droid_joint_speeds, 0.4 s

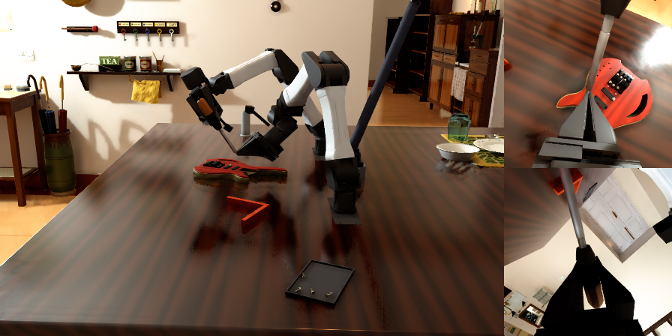R joints 24 34 78 7 13 5, 439 55 954, -22 97 -11, -83 -13 54, 27. L joints 64 19 112 38 138 -107, 362 32 850, 73 21 -66, 25 -97 -2, 1. Camera 263 1599 1262, 4 -96 -28, -100 -4 1

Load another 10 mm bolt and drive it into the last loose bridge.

[0.00, 0.00, 0.00, 0.00, 0.00, 0.00, 0.77, 0.00, 0.00, 0.00, 0.00, 0.00, 0.00, 0.68]
